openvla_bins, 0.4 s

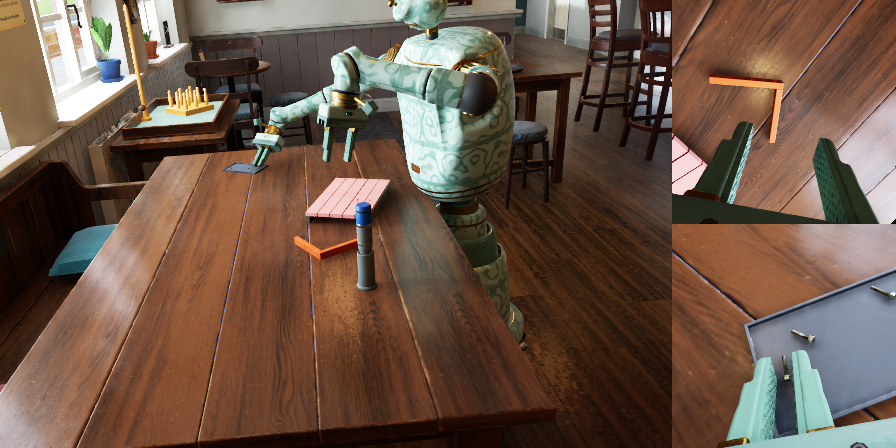R -294 -229 2277, -37 88 -30, -83 -17 53, 14. L 4 -162 1435, -14 94 32, -87 4 -50, 47. Base. Camera 683, -6 -92 -39

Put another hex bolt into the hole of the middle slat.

128 131 129 128 128 128 33 128 128 128 128 128 128 109 128 128 128
